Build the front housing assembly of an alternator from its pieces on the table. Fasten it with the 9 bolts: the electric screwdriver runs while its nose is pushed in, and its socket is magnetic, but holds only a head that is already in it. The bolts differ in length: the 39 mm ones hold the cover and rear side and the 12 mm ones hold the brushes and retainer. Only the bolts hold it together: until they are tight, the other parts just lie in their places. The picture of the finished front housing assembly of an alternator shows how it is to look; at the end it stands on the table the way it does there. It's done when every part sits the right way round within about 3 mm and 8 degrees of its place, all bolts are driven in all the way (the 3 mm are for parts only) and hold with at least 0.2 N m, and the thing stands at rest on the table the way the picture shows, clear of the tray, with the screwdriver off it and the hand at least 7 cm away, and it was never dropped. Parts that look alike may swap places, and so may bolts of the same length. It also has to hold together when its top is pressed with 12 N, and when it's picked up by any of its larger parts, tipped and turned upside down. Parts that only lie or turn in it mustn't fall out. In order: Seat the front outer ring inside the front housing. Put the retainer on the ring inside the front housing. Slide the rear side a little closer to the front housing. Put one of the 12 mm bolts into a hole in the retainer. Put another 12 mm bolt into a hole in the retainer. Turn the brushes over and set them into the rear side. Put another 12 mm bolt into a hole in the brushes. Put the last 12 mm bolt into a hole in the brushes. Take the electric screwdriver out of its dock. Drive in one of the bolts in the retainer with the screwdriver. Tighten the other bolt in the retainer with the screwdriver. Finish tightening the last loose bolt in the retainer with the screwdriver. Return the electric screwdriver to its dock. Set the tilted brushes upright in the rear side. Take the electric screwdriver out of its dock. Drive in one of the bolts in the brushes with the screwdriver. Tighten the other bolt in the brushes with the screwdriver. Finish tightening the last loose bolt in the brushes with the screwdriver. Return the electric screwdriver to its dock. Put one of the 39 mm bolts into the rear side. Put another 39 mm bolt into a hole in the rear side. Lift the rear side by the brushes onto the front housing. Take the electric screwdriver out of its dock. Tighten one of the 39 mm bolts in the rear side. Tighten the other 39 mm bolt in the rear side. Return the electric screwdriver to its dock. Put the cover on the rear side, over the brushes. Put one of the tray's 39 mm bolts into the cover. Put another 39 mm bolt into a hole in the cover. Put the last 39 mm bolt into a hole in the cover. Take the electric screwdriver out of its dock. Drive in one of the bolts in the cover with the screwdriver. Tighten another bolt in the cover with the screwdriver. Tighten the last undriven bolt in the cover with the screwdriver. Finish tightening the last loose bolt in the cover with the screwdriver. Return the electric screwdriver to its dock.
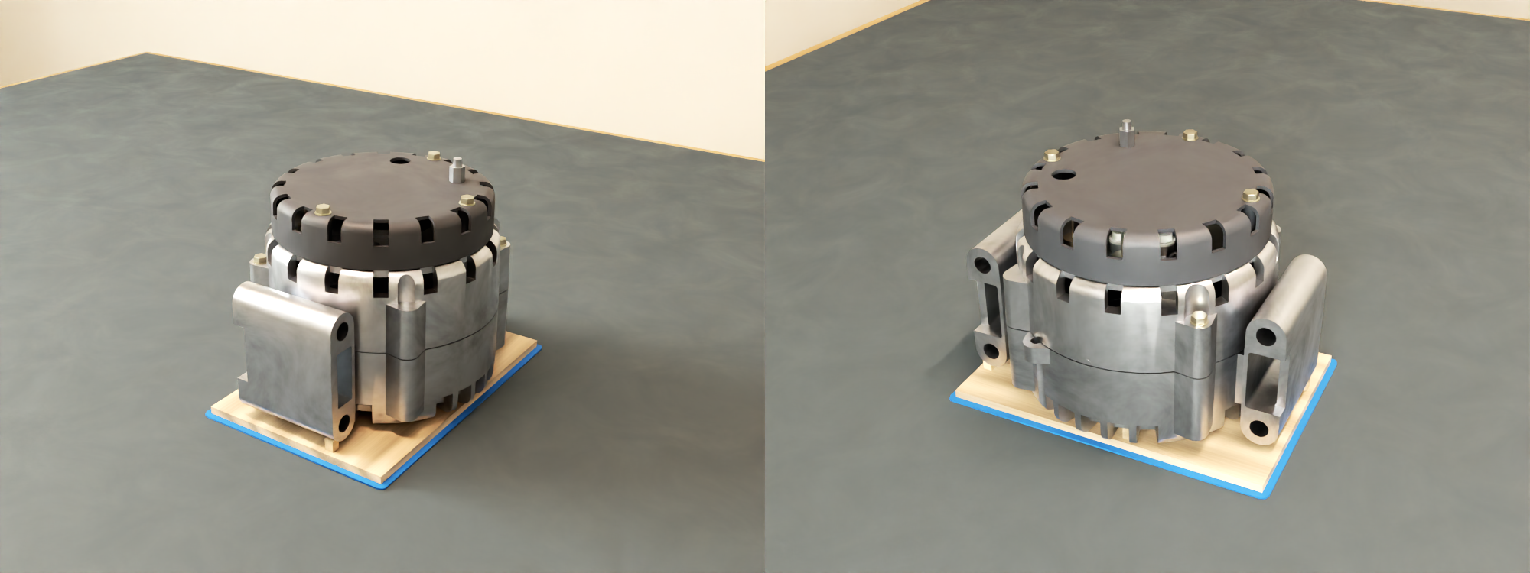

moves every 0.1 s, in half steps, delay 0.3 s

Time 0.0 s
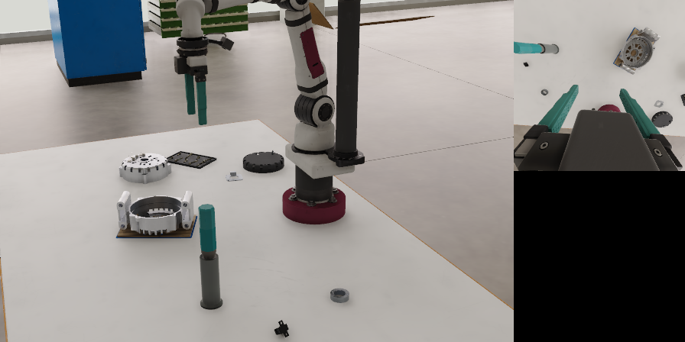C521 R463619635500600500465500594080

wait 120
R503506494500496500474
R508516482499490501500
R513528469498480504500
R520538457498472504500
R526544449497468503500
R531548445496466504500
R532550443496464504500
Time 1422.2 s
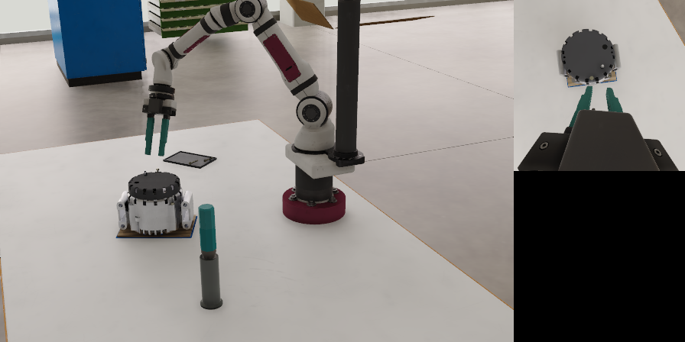C521 R428660692484592463406497533026

R494504535504538499500
R495506537506536497500
R494508538506536497500
R494510538506538497500
R497512538506538497500
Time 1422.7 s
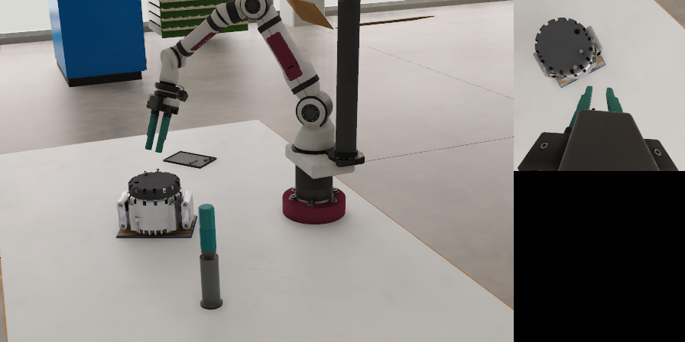C521 R425661703473593476425496566026

R497512538506536497500
R497514538504536499500
R500514538504538499500
R501512537506538497500
R500510538504536496500
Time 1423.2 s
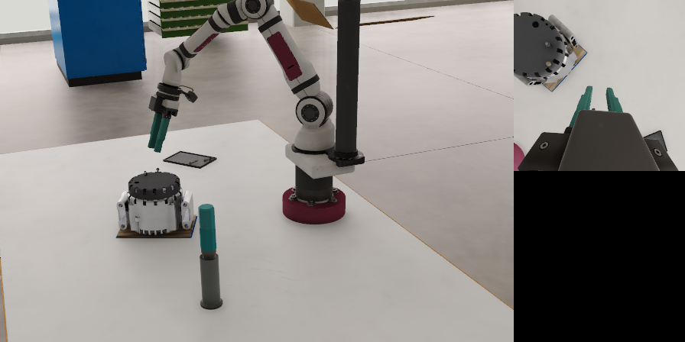C521 R424664712470595488449495586026

R501510540504536496500
R502512538504538496500
R502514538504538496500
R502514538504538496500
R504512537502538496500
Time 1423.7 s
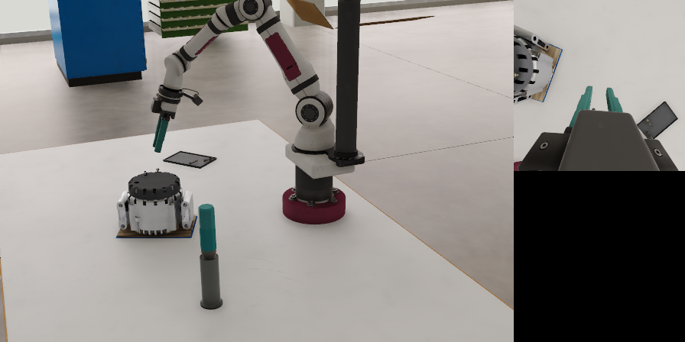C521 R425668723471596502482493598026

R507512537502536496500
R507514537503536494500
R505512538502538496500
R508512539502538496500
R508512536502536496500
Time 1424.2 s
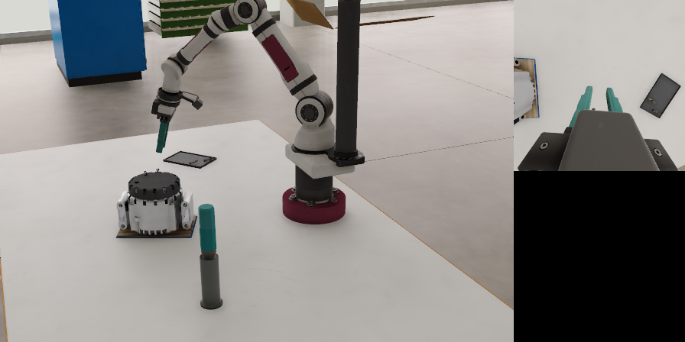C521 R426672734479597513520491598026

R510512534502536496500
R513512535502538496500
R514512536500538494500
R514510536500536494500
R515512538499536496500
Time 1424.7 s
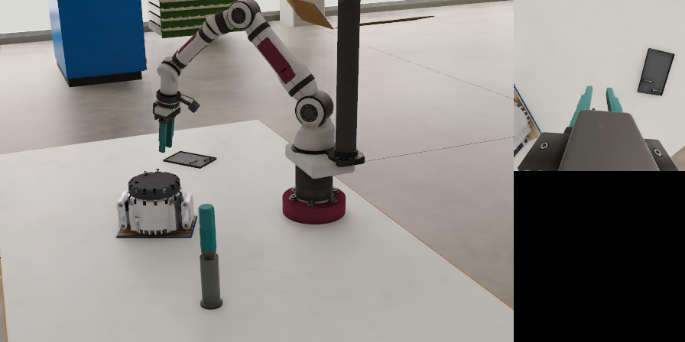C521 R429675743488597519550489586026

R515514538499538496500
R514514536499538496500
R514516533499536496500
R514516533499536496500
R517514533499536496500
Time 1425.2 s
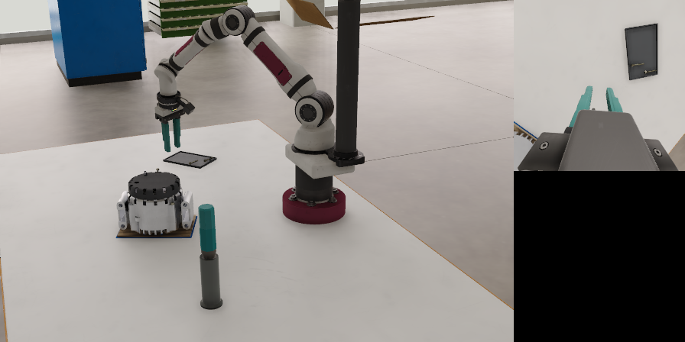C521 R433678753500598519576488564026

R518512532499536496500
R518512532497538497500
R518514532497538497500
R517514533497536497500
R517514533499536499500
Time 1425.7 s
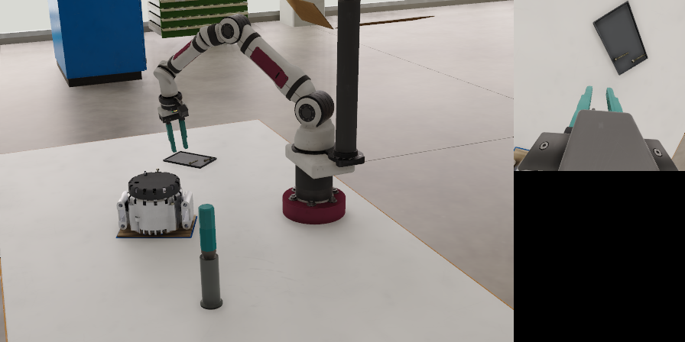C521 R437682762510598515593486534026

R518514532497536500500
R520514531496536498500
R520514531496538498500
R520514531496538498500
R520514531496536498500
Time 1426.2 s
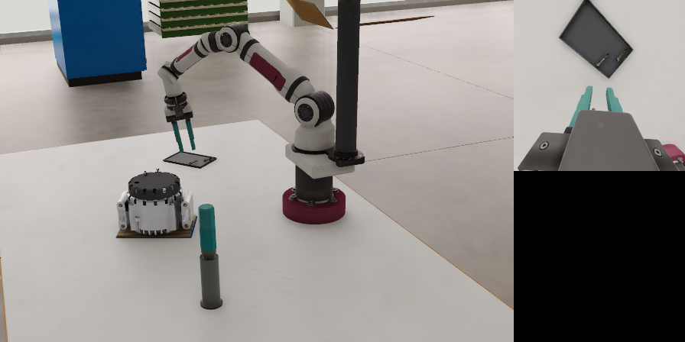C521 R443686772516599506599484497026

R520514531497536500500
R521514532497536500500
R521512529497534500500
R519510526497532500500
R516510523497528500500
